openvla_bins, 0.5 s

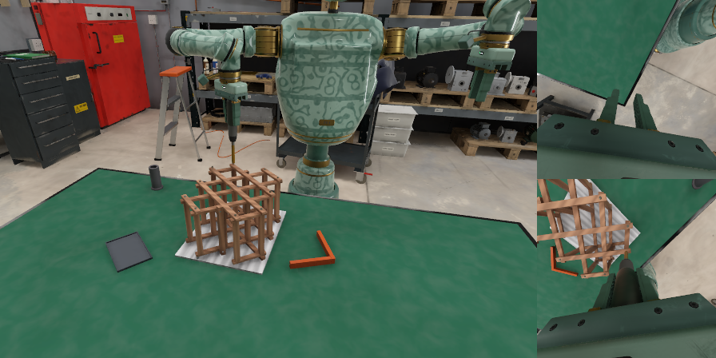R -116 -188 987, 0 88 48, -66 -36 66, 34. L 566 -226 838, -2 89 46, 4 -46 88, 26. Base. Camera 628, 2 -88 -47

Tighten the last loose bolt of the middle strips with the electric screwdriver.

128 128 127 128 128 128 57 128 128 128 128 128 128 61 128 128 128
